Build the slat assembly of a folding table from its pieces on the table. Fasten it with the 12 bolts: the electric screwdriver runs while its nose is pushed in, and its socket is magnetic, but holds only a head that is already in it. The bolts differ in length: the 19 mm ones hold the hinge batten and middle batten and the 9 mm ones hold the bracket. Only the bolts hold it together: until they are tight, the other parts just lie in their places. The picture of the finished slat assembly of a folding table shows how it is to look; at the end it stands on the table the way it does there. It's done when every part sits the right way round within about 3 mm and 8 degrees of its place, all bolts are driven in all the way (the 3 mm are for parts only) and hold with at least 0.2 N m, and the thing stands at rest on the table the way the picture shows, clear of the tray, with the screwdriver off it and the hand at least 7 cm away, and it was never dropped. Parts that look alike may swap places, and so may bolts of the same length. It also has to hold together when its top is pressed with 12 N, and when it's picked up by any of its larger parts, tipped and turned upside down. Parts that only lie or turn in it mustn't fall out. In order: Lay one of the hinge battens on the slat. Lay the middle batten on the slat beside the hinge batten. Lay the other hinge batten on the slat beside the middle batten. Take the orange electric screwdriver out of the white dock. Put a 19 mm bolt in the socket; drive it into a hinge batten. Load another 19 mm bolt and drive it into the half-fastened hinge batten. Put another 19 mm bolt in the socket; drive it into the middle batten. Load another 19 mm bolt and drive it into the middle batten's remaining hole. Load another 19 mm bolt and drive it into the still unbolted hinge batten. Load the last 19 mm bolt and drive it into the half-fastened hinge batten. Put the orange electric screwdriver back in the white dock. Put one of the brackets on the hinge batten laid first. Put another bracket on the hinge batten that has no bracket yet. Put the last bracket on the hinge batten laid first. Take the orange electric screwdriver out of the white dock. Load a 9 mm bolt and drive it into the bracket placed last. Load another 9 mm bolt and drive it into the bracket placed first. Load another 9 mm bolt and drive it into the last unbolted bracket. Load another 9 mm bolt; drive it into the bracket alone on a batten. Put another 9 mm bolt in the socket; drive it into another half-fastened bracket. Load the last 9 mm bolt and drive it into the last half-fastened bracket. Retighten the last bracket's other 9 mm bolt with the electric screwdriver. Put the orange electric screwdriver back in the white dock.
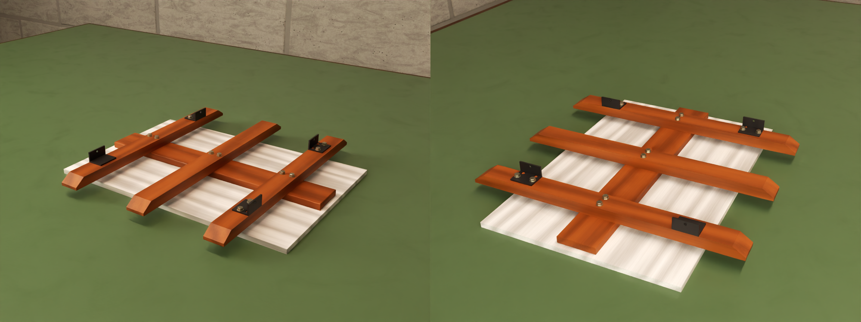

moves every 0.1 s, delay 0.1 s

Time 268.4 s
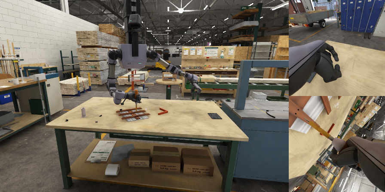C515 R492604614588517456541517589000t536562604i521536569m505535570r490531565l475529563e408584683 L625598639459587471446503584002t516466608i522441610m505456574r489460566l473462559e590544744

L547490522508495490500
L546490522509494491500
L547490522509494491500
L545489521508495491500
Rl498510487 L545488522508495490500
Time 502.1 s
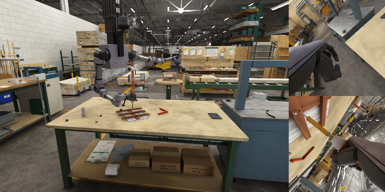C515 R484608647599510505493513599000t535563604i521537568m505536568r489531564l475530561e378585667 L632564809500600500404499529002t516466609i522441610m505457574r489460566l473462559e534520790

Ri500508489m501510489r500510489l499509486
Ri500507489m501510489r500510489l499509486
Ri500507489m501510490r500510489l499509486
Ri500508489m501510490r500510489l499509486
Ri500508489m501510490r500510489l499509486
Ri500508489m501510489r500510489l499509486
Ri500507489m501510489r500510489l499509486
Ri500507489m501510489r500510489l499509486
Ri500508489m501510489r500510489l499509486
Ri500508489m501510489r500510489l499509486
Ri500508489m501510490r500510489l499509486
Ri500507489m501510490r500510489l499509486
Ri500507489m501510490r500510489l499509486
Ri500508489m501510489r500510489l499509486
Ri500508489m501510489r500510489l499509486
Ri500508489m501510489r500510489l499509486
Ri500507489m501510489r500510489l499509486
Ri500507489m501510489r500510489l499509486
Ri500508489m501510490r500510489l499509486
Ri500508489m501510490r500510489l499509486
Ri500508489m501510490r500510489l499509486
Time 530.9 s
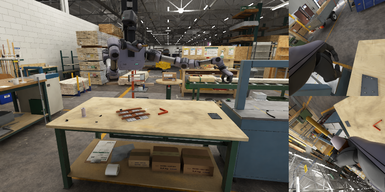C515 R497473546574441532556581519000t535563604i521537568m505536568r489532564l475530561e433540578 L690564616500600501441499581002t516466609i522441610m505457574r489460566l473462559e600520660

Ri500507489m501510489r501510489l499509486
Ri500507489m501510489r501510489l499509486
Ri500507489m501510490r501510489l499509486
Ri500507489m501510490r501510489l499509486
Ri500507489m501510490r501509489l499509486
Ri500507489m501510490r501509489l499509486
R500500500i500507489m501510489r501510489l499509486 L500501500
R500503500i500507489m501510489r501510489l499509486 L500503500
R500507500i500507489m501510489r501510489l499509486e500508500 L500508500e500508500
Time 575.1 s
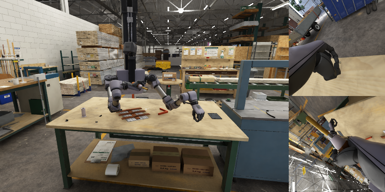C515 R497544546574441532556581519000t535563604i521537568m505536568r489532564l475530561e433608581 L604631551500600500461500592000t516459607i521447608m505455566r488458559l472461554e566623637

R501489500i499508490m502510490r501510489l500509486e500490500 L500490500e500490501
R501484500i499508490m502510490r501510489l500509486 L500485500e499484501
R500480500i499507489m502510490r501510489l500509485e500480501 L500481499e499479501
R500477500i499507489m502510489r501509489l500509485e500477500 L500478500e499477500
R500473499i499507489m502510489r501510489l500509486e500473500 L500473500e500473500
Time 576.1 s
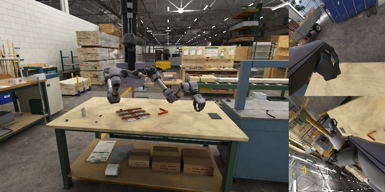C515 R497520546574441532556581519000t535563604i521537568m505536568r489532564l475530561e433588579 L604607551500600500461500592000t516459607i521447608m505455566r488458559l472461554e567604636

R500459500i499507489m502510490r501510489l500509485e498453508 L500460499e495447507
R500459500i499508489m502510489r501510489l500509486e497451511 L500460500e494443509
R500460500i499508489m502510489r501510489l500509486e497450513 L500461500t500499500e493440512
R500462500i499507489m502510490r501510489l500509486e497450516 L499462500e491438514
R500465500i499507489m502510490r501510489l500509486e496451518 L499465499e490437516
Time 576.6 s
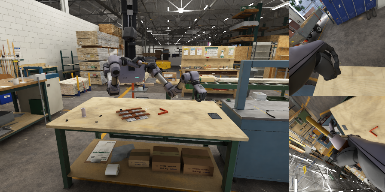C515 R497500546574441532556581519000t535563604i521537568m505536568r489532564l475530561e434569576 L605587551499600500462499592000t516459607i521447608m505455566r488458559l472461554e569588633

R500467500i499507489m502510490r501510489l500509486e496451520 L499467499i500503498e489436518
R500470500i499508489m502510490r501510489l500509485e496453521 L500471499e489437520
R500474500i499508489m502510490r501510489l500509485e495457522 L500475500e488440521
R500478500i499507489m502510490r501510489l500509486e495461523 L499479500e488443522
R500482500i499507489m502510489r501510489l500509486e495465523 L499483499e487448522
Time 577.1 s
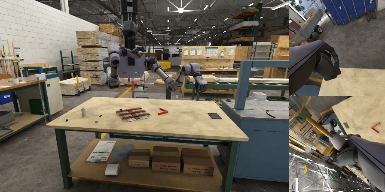C515 R497484546574441532556581519000t535563604i521537568m505536568r489532564l475530561e434554575 L605571551499600500462499592000t516459607i521447608m505455566r488458559l472461554e570573632

R500487500i499507489m502510489r501510489l500509486e495470523 L499487499e487453521
R500493501i499508489m502510490r501510489l500509486e496476521 L499493500e488460520
R500497501i499508490m502510490r501510489l500509486e496482520 Le489467518
Ri499508490m502510490r501510489l500509485e497486517 Le490474515
Ri499507489m502510490r501510489l500509485e497488513 L499501499e492480512
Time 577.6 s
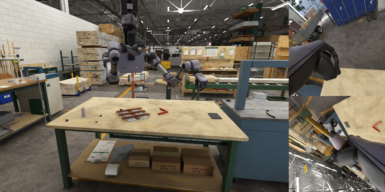C515 R497480546574441532556581519000t535563603i521537568m505536568r489532564l475530561e433547577 L605567551499600501462499592000t516459607i521447608m505455566r488458559l472461554e568564634

Ri499507489m502510489r501510489l500509486e498491509 Le494486508
Ri499507489m502510489r501510489l500509486
Ri499507489m502510490r501510489l500509486
Ri499507489m502510490r501510489l500509486 B498499502
Ri499507489m502510490r501510489l500509485 B493498509
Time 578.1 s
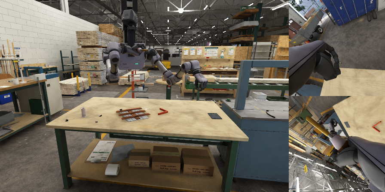C515 R497480546574441532556581519000t535563604i521537568m505536568r489532564l475530561e433544581 L604567551500600501461499592000t516459607i521447608m505455566r488458559l472461554e566559637

Ri499507489m502510490r501510489l500509485 B486495521
Ri499508489m502510490r501510489l500509486 B477491533
Ri499508489m502510490r501510489l500509486 B469487544
Ri499507489m502510489r501510489l500509486 B462484554
Ri499507489m502510489r501510489l500509485 B456482564
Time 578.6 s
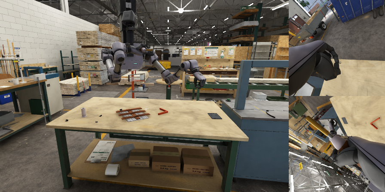C515 R504480560570441540554581524000t535563604i521537568m505536568r489532564l475530561e435544586 L610567575500600500452500588000t516459607i521447608m505455566r488458559l472461554e564559653

Ri499507489m502510490r501510489l500509485 L500500501 B451479572
Ri499508489m502510490r501510489l500509486 B447477577
Ri499508490m502510490r501510489l500509486 B443475582
Ri499508490m502510490r501510489l500509486 B443475582
Ri499507489m502510490r501509489l500509486 B443475584
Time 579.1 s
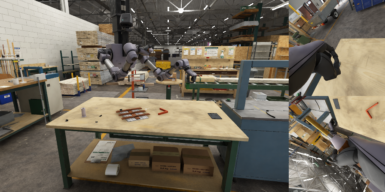C515 R513480597557441557546581538000t535563603i521537568m505536568r489532564l475530561e441544603 L612567640499600500431500572000t516459607i521447608m505455566r488458559l472461554e548559701

Ri499507489m502510489r501509489l500509485 B443475583
Ri499507489m502510489r501510489l500509485 B446476579
Ri499507489m502510489r501510489l500509486 B449477575
Ri499507489m502510490r501510489l500509486 B453479569
Ri499507489m502510490r501510489l500509486 B459483559
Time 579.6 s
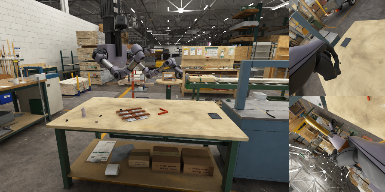C515 R513480637539441570533581549000t535563604i521537568m505536568r489532564l475530561e441544624 L595567706499600500413500550000t516459607i521447608m505455566r488458559l472461554e516559748

Ri499507489m502510490r501510489l500509486 B466486549
Ri499507489m502510490r501510489l500509486 B473490539
Ri499507489m502510490r501509489l500509486 B481493528
Ri499507489m502510489r501509489l500509486 B489496515
Ri499507489m502510489r501510489l500509485
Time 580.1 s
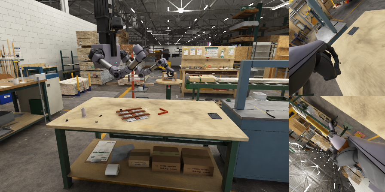C515 R508480658529441575526581553000t535563604i521537568m505536568r489532564l475530561e438544635 L579567738500600500407500537000t516459607i521447608m505455566r488458559l472461554e492559770

Ri499508489m502510489r501510489l500509485
Ri499508489m502510490r501510489l500509486
Ri499508490m502510490r501510489l500509486
Ri499507490m502510490r501510489l500509486
Ri499507489m502510490r501510489l500509486
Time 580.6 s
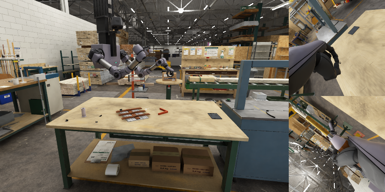C515 R508480658529441575526581553000t535563603i521537568m505536568r489532564l475530561e438544636 L579567738500600500407500536000t516459607i521447608m505455566r488458559l472461554e491559771

Ri499507489m502510490r501509489l500509486
Ri499507489m502510489r501509489l500509486
Ri499507489m502510489r501510489l500509486
Ri499507489m502510489r501510489l500509486
Ri499507489m502510490r501510489l500509486
Ri499508489m502510490r501510489l500509486
Ri499508489m502510490r501510489l500509486
R500500500i499507489m502510490r501510489l500509485 L500500499
R498510502501500503500i499507489m502510490r501510489l500509485 L495504493497501501500
R496524503503500506500i499507489m502510490r501510489l500509486 L487510484494502503500
R493539504505500509500i499508490m502510490r501510489l500509486 L479518475490503505500
R490548504506500511500i499508490m502510489r501510489l500509486 L473524468488504506500
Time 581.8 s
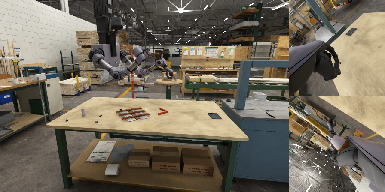C515 R507486659532440574521580556000t535563604i521537568m505536568r489532564l475530561e436548637 L575569734497600495408499538000t516459607i521447608m505455566r488458559l472461554e489560771

R489552505506500512500i499507489m502510489r501510489l500509486 L471526466486505507500
R489555507506500512500i499507489m502510489r501509489l500509486 L469527465486505507500i500503498
R491553508506500511500i499507489m502510490r501509489l500509486 L471525467486504506500
R492553508507499512500i499507489m502510490r501510489l500509486 L471525466485504507500
R491553508507499512500i499507489m502510490r501510489l500509486 L471525467485505507500
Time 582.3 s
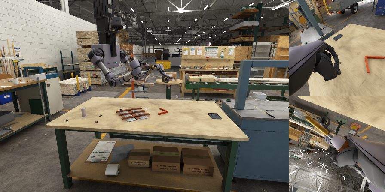C515 R502513662544439566506576565000t535563604i521537568m505536568r489532564l475530561e423565646 L560582716485595472411499545000t516459607i521447608m505455566r488458559l472461554e479569770

R491551508506500512500i499507489m502510490r501510489l500509486 L471526468486505507500
R492554507506500512500i499508489m502510489r501510489l500509485 L470528466486505507500
R493555507506500512500i499508489m502510489r501510489l500509485 L470529464486505507500
R494555506506500512500i499507489m502510490r501510489l500509486 L472528464486504506500
R494554506506500513500i499507490m502510490r501510489l500509486 L472526465486504506500
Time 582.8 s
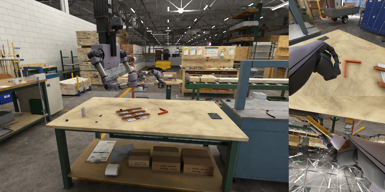C515 R498541665556442559491566574000t535563604i521537568m505536568r489532564l475530561e409576655 L545596697471583452415501553000t516459607i521447608m505455566r488458559l472461554e467576767

R493554505506500513500i499507490m502510490r501510489l500509486 L471526466486504507500
R492555505506500513500i499507489m502510490r501510489l500509486 L471526465486505507500
R491553505506500512500i499507489m502510489r501509489l500509486 L471526466486505506500
R490551506506500512500i499507489m502510489r501509489l500509486 L471527467486504506500
R496544505505500510500i499508489m502510489r501510489l500509486 L470527467486504507500
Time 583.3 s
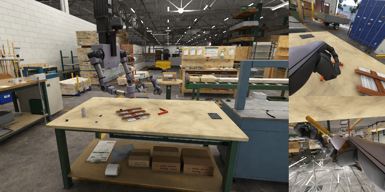C515 R494570667568448552478553582000t535563604i521537568m505536568r489532564l475530561e398580660 L529609678458565437420506559000t516459607i521447608m505455566r488458559l472461554e457580759

R504535503503500507500i499508490m502510490r501510489l500509486 L471527465487504507500
R508520501i499508490m502510490r501510489l500509486 L473526463486504506500
R505507500i499507489m502510490r501510489l500509486 L474525465486504506500
Ri499507489m502510489r501509489l500509486 L474515476490504505500
Ri499507489m502510489r501509489l500509486 L475501487494502503500
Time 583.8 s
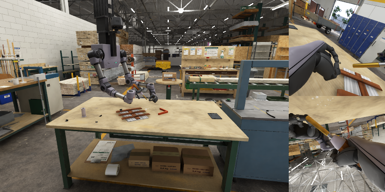C515 R495582668572451550475548584000t535563604i521537568m505536568r489532564l475530561e398580661 L513622659446541427423511563000t516459607i521447608m505455566r488458559l472461554e454580748

Ri499507489m502510489r501510489l500509486 L484494495497501501500t500498500
Ri499507489m502510490r501510489l500509486
Ri499508489m502510490r501510489l500509486 L500498500
R501499500500500501500i499508490m502510490r501510489l500509486 L501499500i500504498
Ri499508490m502510490r501510489l500509486
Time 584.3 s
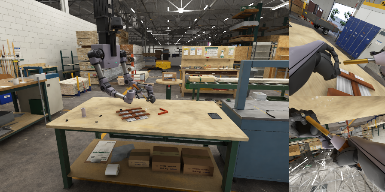C515 R495582668572452550474548584000t535563604i521537568m505536568r489532564l475530561e397581661 L509620658445539426424513564000t516459608i521447608m505455566r488458559l472461554e450581748

Ri499507489m502510489r501509489l500509486
Ri499507489m502510489r501509489l500509486
Ri499507489m502510489r501510489l500509486
Ri499507489m502510490r501510489l500509486
Ri499507489m502510490r501510489l500509486
Ri499508489m502510490r501510489l500509486
Ri499508489m502510490r501510489l500509486
Ri499507490m502510489r501510489l500509486
Ri499507490m502510489r501509489l500509486
Ri499507489m502510489r501509489l500509486
Ri499507489m502510490r501510489l500509486
Ri499508489m502510490r501510489l500509486
Ri499508490m502510490r501510489l500509486
Ri499508490m502510490r501510489l500509486
Ri499507489m502510489r501510489l500509486
Ri499507489m502510489r501509489l500509485
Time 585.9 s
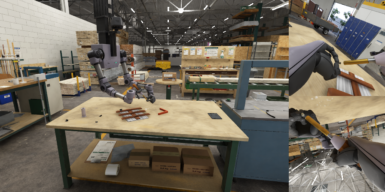C515 R495582669572452550474548584000t535563604i521537568m505536568r489532564l475530561e397581661 L509620658445539426424512564000t516459608i521448609m505455566r488458559l472461554e450581748

Ri499507489m502510489r501509489l500509485
Ri499507489m502510490r501510489l500509486
Ri499508489m502510490r501510489l500509486
Ri499508490m502510490r501510489l500509486
Ri499508490m502510490r501510489l500509486
Ri499507489m502510490r501510489l500509486
Ri499507489m502510489r501510489l500509486
Ri499507489m502510489r501510489l500509486
Ri499507489m502510489r501510489l500509486
Ri499507489m502510490r501510489l500509486
Ri499508489m502510490r501510489l500509486
Ri499508490m502510490r501510489l500509486
Ri499508490m502510490r501510489l500509486 Lt501498499
Ri499507489m502510489r501510489l500509486
Ri499507489m502510489r501510489l500509486
Ri499507489m502510489r501510489l500509486
Ri499507489m502510490r501510489l500509486
